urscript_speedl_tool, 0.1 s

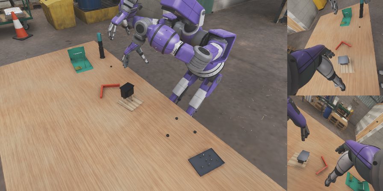R -142 462 1102, 0 100 0, -80 0 -60, 96, tips 15 -12 123, 21 106 124, 4 106 125, -13 107 122. L -41 533 901, 27 96 -1, 93 -26 -27, 96, tips 15 12 123, 21 -106 124, 4 -106 125, -13 -107 122. Base. Camera 845, 0 65 76, 100 0 0

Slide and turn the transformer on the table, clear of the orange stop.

speedl(in_tool([0.000, 0.000, 0.000, 0.00, 0.00, 0.00]), a=5) # right
rq_move(0) # right
set_thumb([0.000, 0.000, 0.000]) # right
set_index([0.000, 0.000, 0.000]) # right
set_middle([0.000, 0.000, 0.000]) # right
set_ring([0.000, 0.000, 0.000]) # right
speedl(in_tool([-0.032, -0.159, -0.016, 0.31, -0.09, 0.81]), a=5) # left
rq_move(0) # left
set_thumb([0.000, 0.000, 0.000]) # left
set_index([0.000, 0.000, 0.000]) # left
set_middle([0.000, 0.000, 0.000]) # left
set_ring([0.000, 0.000, 0.000]) # left
set_base([0.000, 0.000, 0.00])
